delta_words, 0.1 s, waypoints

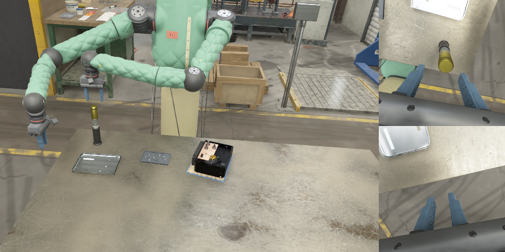R -617 870 1244, 1 100 0, -5 0 -100, 24. L -444 768 1518, 0 100 1, -100 0 4, 62. Base. Camera 1041, 3 51 86, 100 -5 0

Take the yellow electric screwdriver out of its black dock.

R right 0 L left 4 down 12 near 1 tipaway 0 close 5 B500500500
